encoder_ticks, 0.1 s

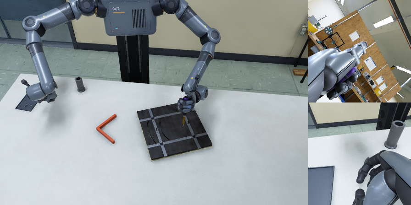R joints 33 77 -57 93 91 -100 -105, 373 -499 54, -19 -51 -84, -74 63 -22, 2, tips 17 33 107, 25 60 109, 6 44 75, -13 40 67. L joints 17 55 -43 94 44 37 99, 620 185 249, 21 -95 25, -94 -26 -21, 0, tips 69 -94 79, 25 -47 84, 6 -36 73, -13 -37 72. Torso joints 657. Base. Camera 1411 43 1087, -69 5 -73, 7 100 0
2422,2929,1397,3102,3087,909,850,2,17,33,107,25,60,109,6,44,75,-13,40,67,2245,2669,1554,3113,2544,2472,3172,0,69,-94,79,25,-47,84,6,-36,73,-13,-37,72,657,0,0,2048

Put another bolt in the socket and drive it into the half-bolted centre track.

2387,2978,1394,3100,3061,939,628,3,17,33,108,25,59,109,6,44,75,-13,40,66,2262,2671,1541,3062,2542,2502,3196,0,67,-95,79,25,-47,82,6,-37,69,-13,-38,69,657,0,0,2048
